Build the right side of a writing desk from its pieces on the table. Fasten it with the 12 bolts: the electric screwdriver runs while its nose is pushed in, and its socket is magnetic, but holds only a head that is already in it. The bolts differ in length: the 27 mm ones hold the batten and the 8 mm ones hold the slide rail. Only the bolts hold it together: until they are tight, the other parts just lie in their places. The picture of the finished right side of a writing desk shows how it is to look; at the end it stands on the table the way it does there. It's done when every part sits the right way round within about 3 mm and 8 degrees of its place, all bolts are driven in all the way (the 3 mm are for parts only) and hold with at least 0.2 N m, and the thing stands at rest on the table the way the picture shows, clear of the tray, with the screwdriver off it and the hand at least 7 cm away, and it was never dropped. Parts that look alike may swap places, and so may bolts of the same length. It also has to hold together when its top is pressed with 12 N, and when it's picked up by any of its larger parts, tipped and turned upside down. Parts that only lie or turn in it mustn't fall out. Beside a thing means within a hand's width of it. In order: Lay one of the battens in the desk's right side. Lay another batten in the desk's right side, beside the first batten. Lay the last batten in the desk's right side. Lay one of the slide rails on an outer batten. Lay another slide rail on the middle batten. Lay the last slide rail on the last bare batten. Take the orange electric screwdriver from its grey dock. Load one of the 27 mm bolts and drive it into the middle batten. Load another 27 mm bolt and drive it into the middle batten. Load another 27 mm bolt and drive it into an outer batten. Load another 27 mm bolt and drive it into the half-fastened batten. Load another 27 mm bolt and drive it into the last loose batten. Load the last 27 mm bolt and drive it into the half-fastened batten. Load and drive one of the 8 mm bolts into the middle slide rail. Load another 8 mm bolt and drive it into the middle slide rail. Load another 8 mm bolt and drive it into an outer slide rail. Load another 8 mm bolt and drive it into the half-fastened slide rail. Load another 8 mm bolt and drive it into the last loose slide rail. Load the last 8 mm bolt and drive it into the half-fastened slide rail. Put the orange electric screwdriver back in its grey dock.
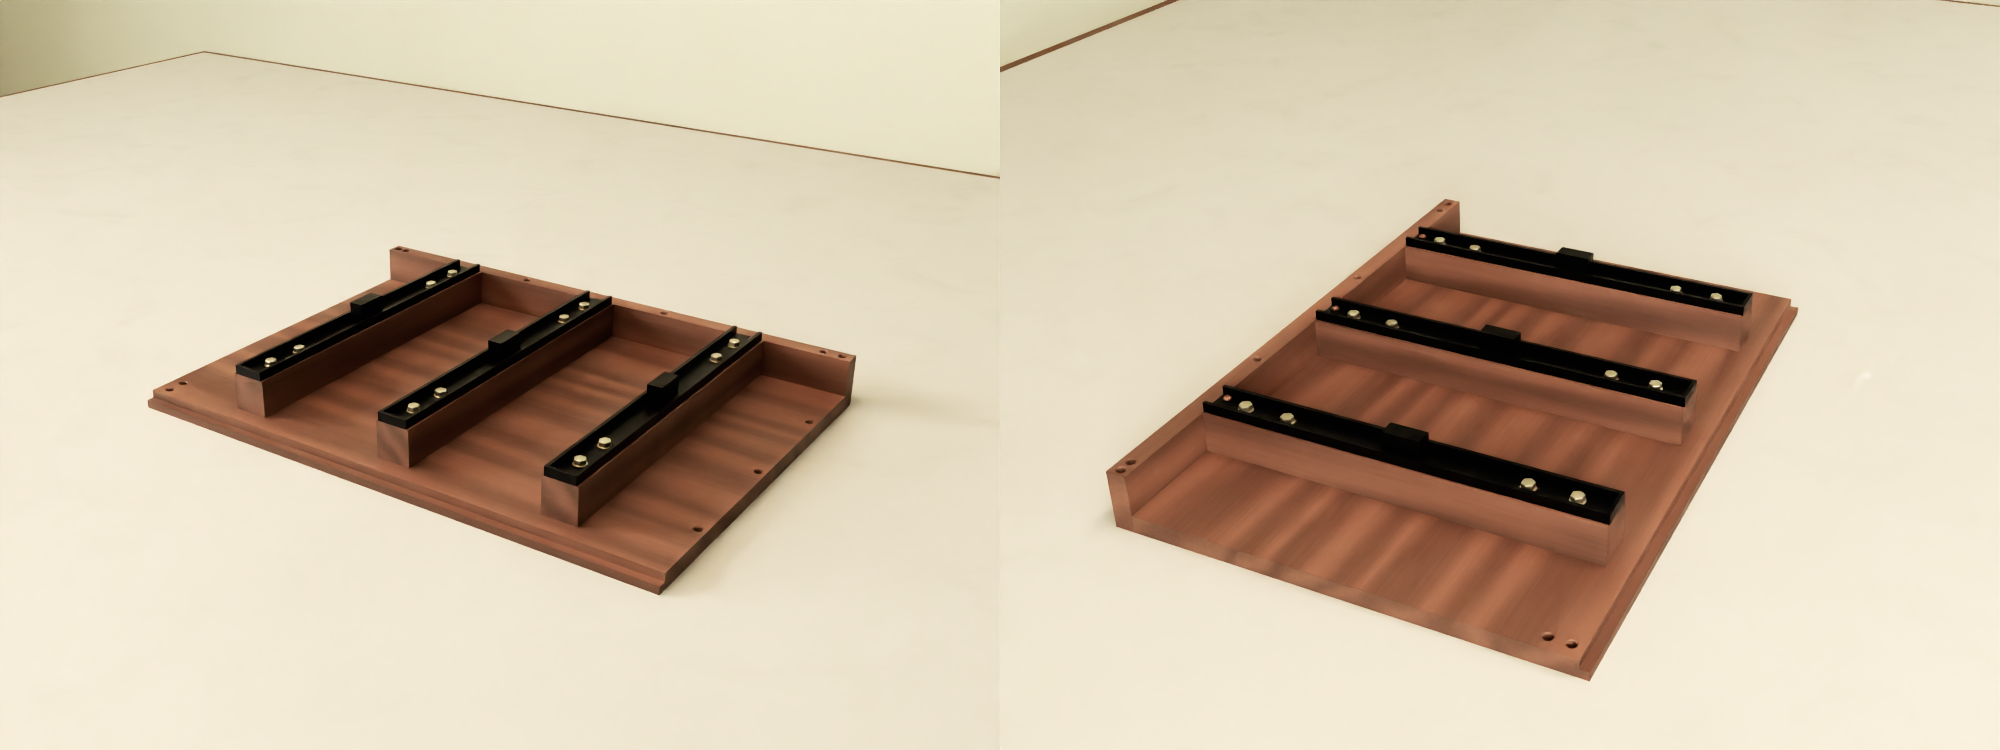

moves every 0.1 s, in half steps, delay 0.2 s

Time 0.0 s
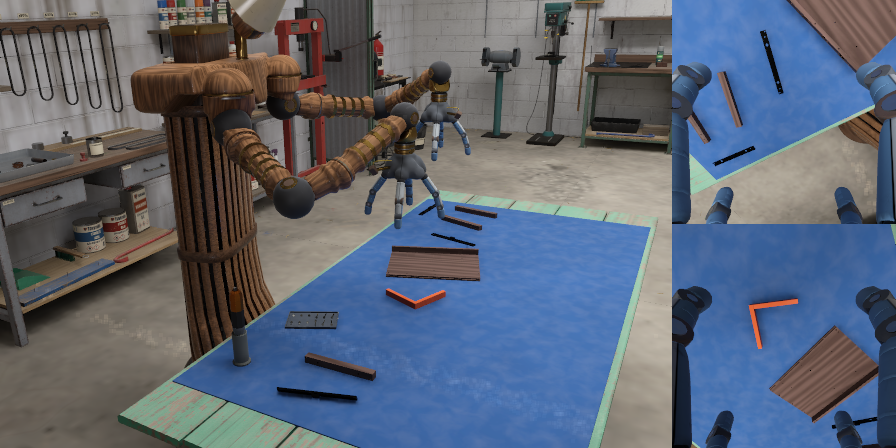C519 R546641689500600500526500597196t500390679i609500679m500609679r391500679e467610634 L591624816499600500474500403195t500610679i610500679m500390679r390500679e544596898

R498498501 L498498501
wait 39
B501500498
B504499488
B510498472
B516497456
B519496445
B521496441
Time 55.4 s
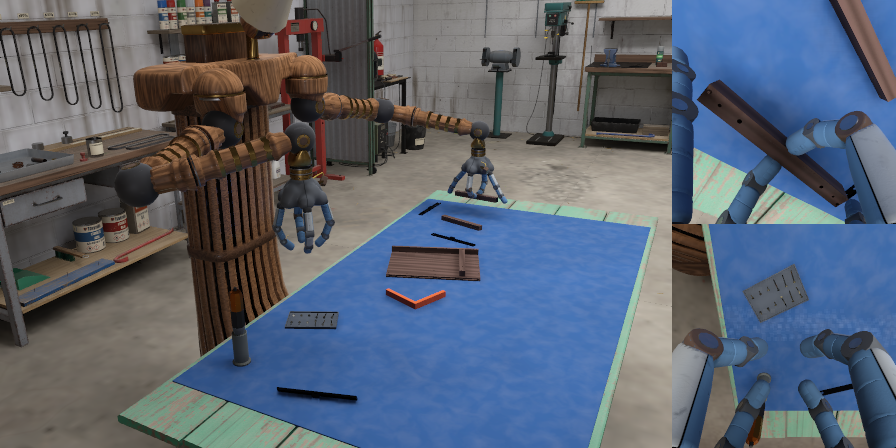C519 R473644639500600500525500403056t500462678i538500679m500538679r463500679e374595617 L644691881500600500434500425015t500517663i630500670m500482664r372500671e545600909

L455494408499520501500
L454500406499520501500
L454502406499520501500e513502488
L454500409499520501500
L452498411499520501500
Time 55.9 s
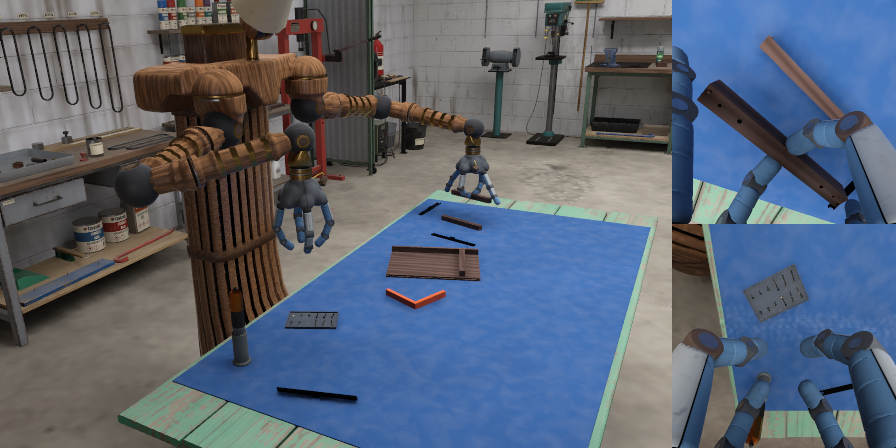C519 R473644639500600500525500403056t500462678i538500679m500538679r463500679e374595617 L633684857501600500422500438015t500517663i630500670m500482664r372500671e544597910

L451498409499520501500e522502480
L455494408499520501500t500497498
L454494406499520501500
L452496405499520501500e532502464
L454498406500520500500
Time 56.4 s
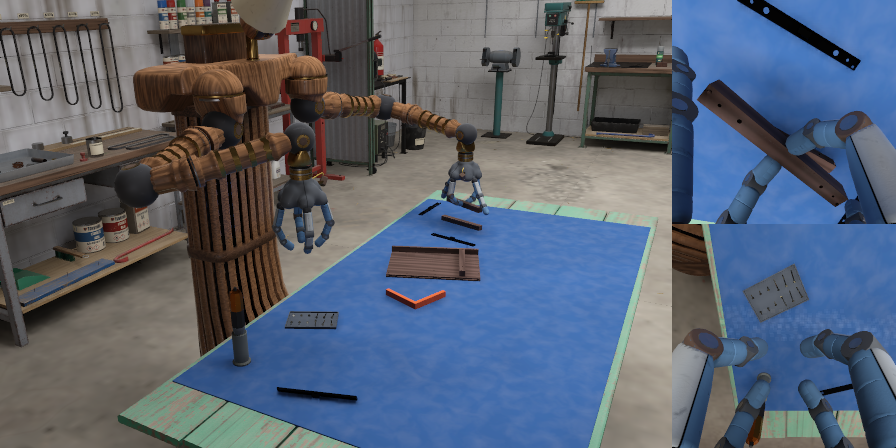C519 R473644639500600500525500403056t500462678i538500679m500538679r463500679e374595617 L620684832500600500411500454015t500517663i630500670m500483664r372500671e548597906

L457498409500520500500
L454498412499520501500e537506455
L454496415499520501500
L452498411500520500500
L454500404500520500500e543506438
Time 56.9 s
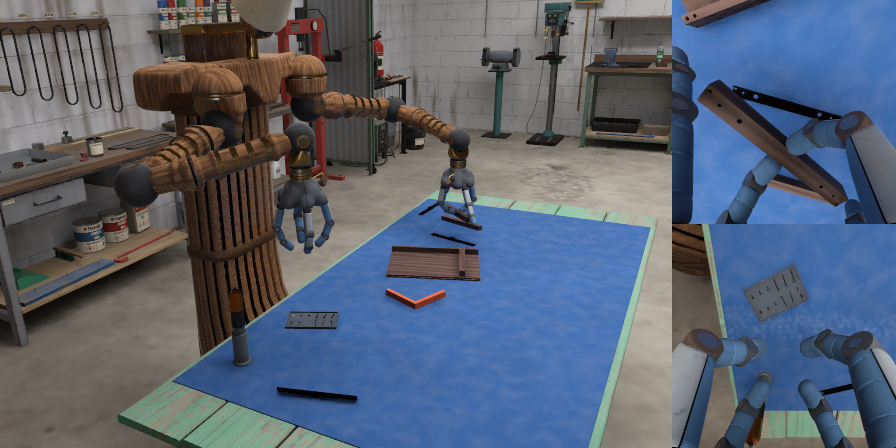C519 R473644639500600500525500403056t500462678i538500679m500538679r463500679e374595617 L608684806500600500404500472015t500517663i630500670m500483664r372500671e557598896

L455500405499520501500
L457496409499520501500e538506432
L456496412499520501500
L455502413499522501500e534506428
L455504413497520500500
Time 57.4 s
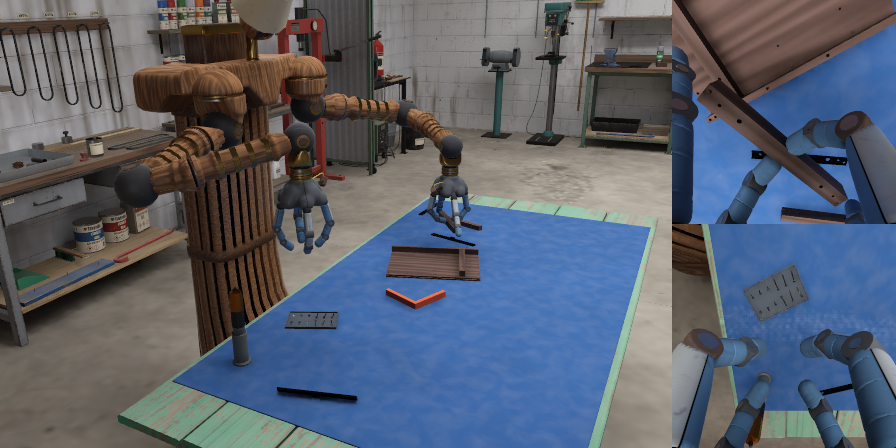C519 R473644639500600500525500403056t500462678i538500679m500538679r463500679e374595617 L597684782500600500401500490015t500517663i630500670m500483664r372500671e568599879

L455500413499520499500
L456504415500520500500e527508417
L456514418499518501500
L464532435497514500500
L479552462499508499500e504530455
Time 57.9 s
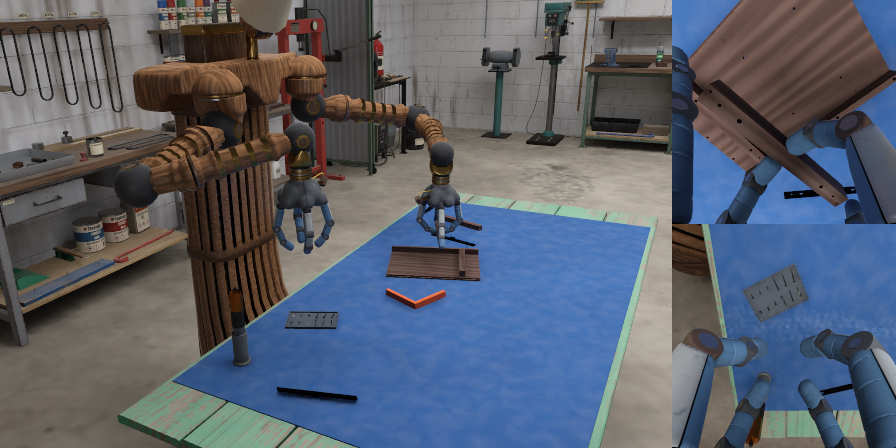C519 R473644639500600500525500403056t500462678i538500679m500538679r463500679e374595617 L585684758500600500400500510015t500517663i630500670m500483664r372500671e576601858

L492556486499504499500
L499542499
L500522503
L500508503
L500500503
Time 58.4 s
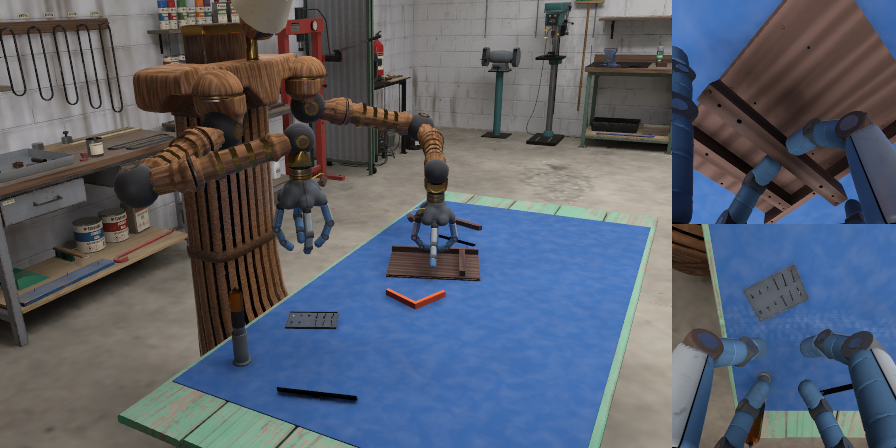C519 R473644639500600500525500403056t500462678i538500679m500538679r463500679e374595617 L578697745500600500402500519015t500517663i630500670m500483664r372500671e577609848

hold
hold
hold
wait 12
L500506503
L500518503503500500500
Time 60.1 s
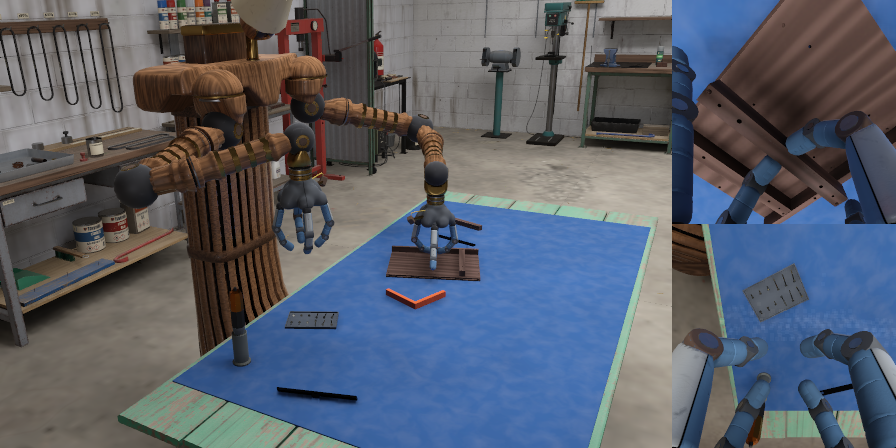C519 R473644639500600500525500403056t500462678i538500679m500538679r463500679e374595617 L579698745500600500402500519015t500517663i630500670m500483664r372500671e577609848

L500526503
L501528501e497510491
L501522504
L500514506
L498508507
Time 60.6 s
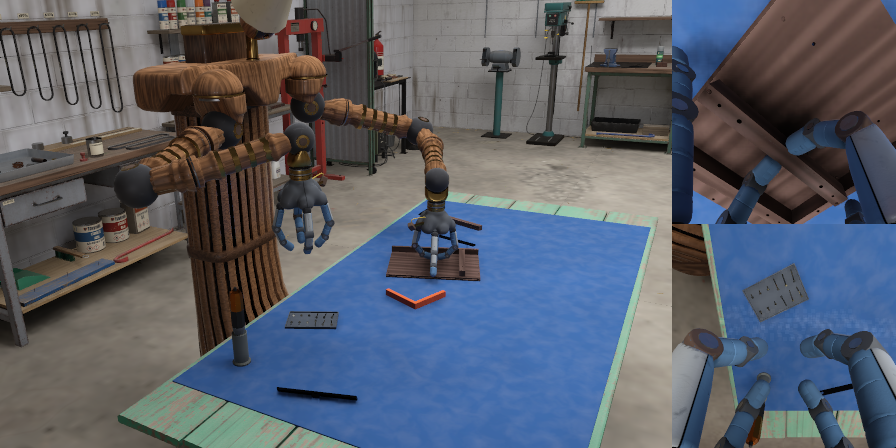C519 R473644639500600500525500403056t500462678i538500679m500538679r463500679e374595617 L579704745500600501402499519015t500517663i630500670m500483664r372500671e577612846

L500506506
L500506506
L500506503
L501504501
hold
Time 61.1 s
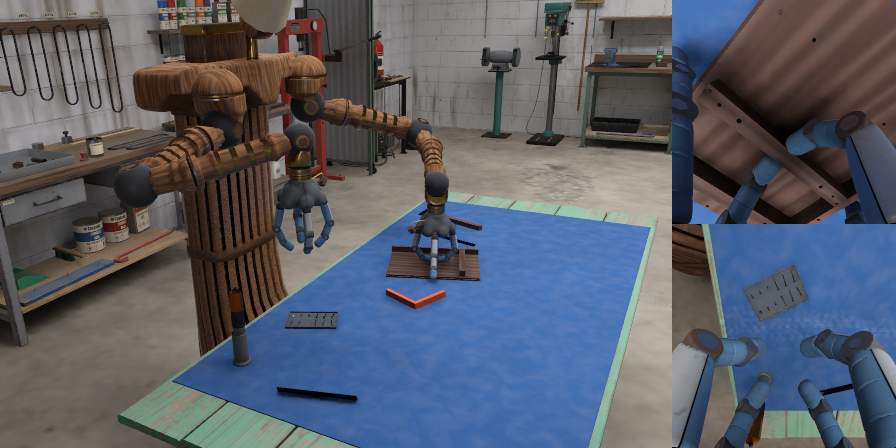C519 R473644639500600500525500403056t500462678i538500679m500538679r463500679e373595617 L579707746500600501402500519015t500517663i630500670m500483664r372500671e576613847

hold
L497502503
hold
hold
hold
L501502501
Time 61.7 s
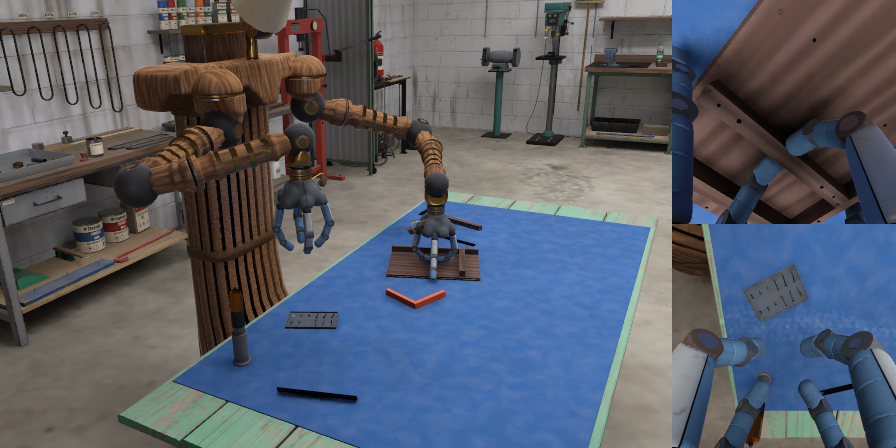C519 R473644639500600500525500403056t500462678i538500679m500538679r463500679e374595617 L579707746500600501402500519013t500516663i630500670m500484663r372500671e576613847

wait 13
Lm500503498
hold
hold
hold
Li505500496
Lt500499499i502500499m500501499
Lt500501500i501500500m500499500
hold
Lt500502500m500498500
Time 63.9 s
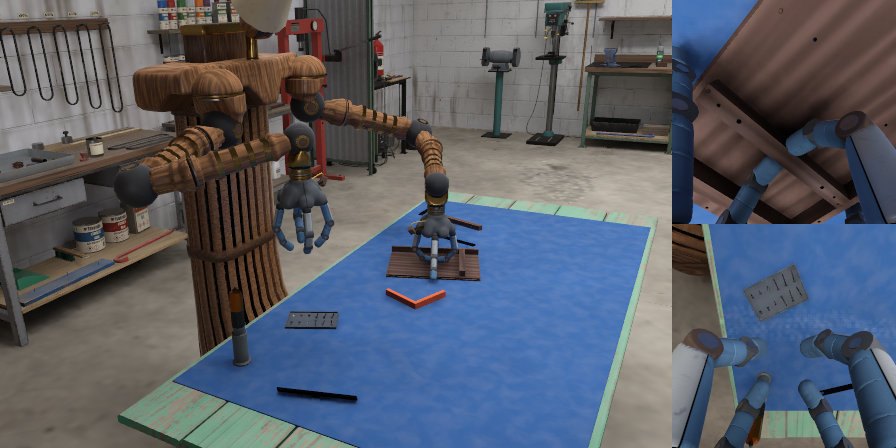C519 R473644639500600500525500403056t500462678i538500679m500538679r463500679e374595617 L579707746500600501402500519013t500517663i629500671m500484662r372500671e576614847

Lt500506500i506500496m500494500r493500496
Lt500506500i508500494m500493500r488500492
Li513500490m500494501r487500491
Li510500492r489500492
Li509500493r493500494
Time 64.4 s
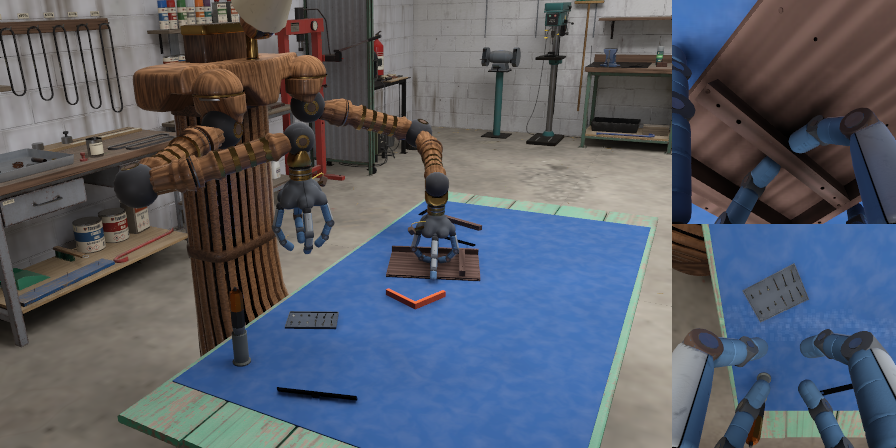C519 R473644639500600500525500403056t500462678i538500679m500538679r463500679e374595617 L579707746500600501402500519023t500522663i632500669m500479662r366500667e576614847

Li506500495
Li504500496r498500498
hold
L499488501
L497474503
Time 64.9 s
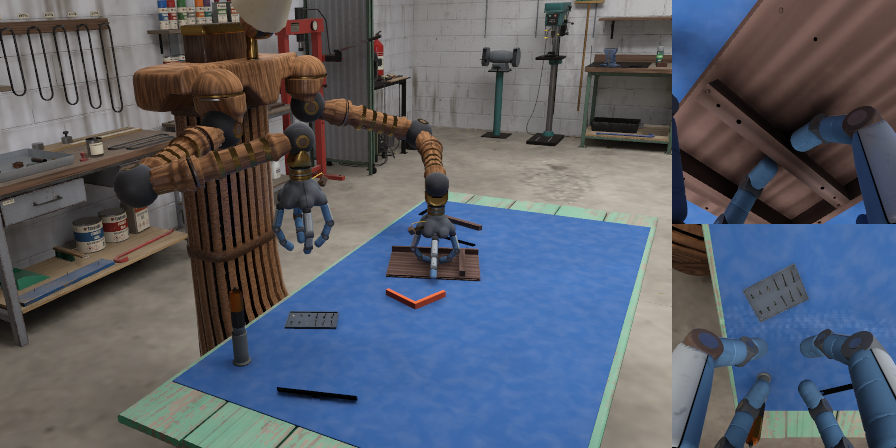C519 R473644639500600500525500403056t500462678i538500679m500538679r463500679e374595617 L579707746500600501402500519028t500524663i644500659m500476663r355500658e576614847

L496454501e508474500
L496436498
L499420499
L501412501e511454500
L501430501
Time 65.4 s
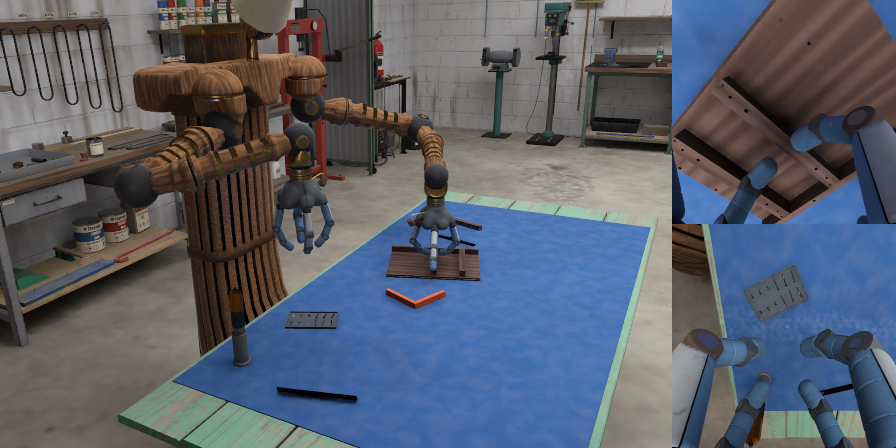C519 R473644639500600500525500403056t500462678i538500679m500538679r463500679e374595617 L579698745500600501402500519028t500524663i646500658m500476663r354500657e577609848

L500456500
L500480500
hold
hold
L500498503
